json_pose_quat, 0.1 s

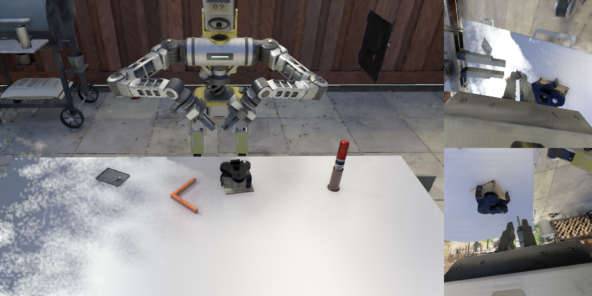R 429 -38 968, 1 64 -76, -100 1 0, 18. L 428 15 966, 2 -64 -77, -1 77 -64, 9. Base. Camera 1594 -27 1685, -82 2 -58, 2 100 1
{"right": {"position": [0.429, -0.038, 0.968], "rotation": [0.245, -0.663, 0.666, 0.240], "gripper": 0.018}, "left": {"position": [0.428, 0.015, 0.966], "rotation": [0.006, -0.006, 0.940, -0.340], "gripper": 0.009}, "base": [0.000, 0.000, 0.000]}

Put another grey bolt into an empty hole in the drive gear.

{"right": {"position": [0.430, -0.042, 0.966], "rotation": [0.243, -0.665, 0.665, 0.239], "gripper": 0.013}, "left": {"position": [0.431, 0.016, 0.964], "rotation": [0.006, -0.006, 0.943, -0.334], "gripper": 0.000}}
